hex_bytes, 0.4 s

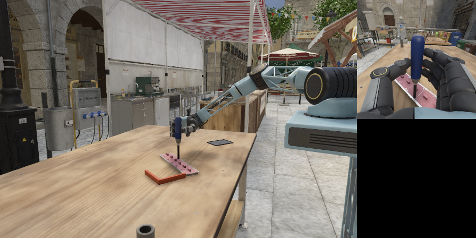R 3 252 1191, -36 0 -93, -93 1 36, 25, tips 0 -25 175, 30 24 178, 0 24 178, -30 24 178. Base. Camera 1177, 0 16 99, 100 0 0

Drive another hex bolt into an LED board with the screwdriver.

7F5802800800800800EEE8007F380E800800800800800800800800800800800800
